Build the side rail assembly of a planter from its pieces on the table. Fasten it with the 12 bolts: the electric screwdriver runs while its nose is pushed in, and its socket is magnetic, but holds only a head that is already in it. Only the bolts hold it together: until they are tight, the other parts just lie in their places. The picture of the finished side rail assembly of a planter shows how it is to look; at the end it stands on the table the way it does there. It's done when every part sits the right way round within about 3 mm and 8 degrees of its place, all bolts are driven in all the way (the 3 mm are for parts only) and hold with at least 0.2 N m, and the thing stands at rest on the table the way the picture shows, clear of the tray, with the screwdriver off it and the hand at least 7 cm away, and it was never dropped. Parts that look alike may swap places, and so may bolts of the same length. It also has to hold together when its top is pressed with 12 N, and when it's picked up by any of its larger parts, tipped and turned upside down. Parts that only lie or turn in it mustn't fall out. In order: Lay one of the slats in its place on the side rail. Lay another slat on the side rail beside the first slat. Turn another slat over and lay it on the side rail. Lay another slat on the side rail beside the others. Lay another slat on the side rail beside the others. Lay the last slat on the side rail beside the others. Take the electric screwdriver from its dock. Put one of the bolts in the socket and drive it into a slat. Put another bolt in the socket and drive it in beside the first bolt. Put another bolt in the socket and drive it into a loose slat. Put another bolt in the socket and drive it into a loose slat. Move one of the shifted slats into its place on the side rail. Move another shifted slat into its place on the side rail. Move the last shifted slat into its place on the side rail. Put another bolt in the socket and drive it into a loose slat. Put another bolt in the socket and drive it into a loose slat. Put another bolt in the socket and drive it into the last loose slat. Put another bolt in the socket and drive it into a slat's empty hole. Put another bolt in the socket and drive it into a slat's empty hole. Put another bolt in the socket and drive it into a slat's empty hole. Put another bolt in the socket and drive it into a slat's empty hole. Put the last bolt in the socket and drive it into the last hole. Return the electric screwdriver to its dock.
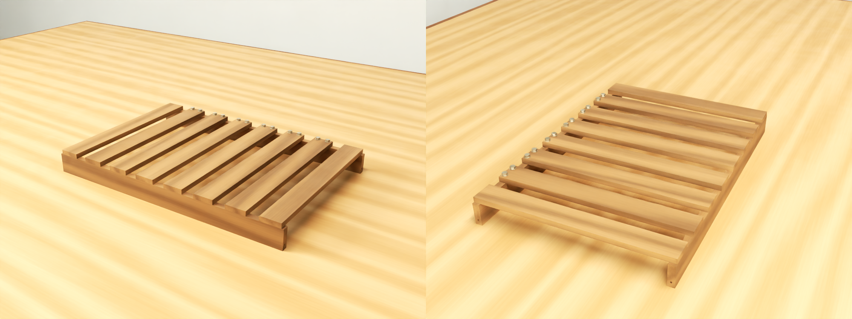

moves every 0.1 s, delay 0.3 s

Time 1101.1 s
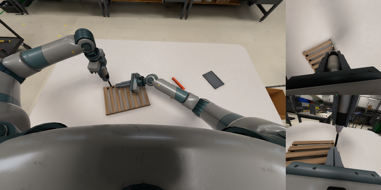C566 R446665338407537505506500600002e578636286 L437641342500600501506499600036e361582305

hold
L500503499
hold
hold
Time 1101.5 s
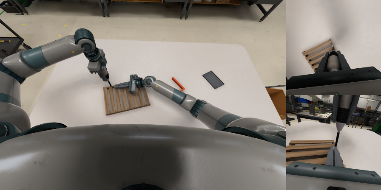C566 R445667339407536506506500600002e576637285 L437641342499600501506499600036e361582305

hold
hold
hold
hold
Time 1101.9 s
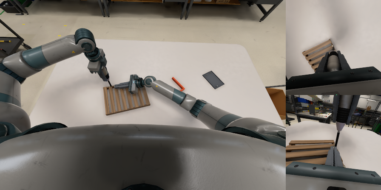C566 R445667339407536506506500600002e576637285 L437641342499600501506499600036e361582305

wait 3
L500501498
L499500498
L499497498
L499495498
L499492499
L499488499
L499473500
R501501499 L500458500
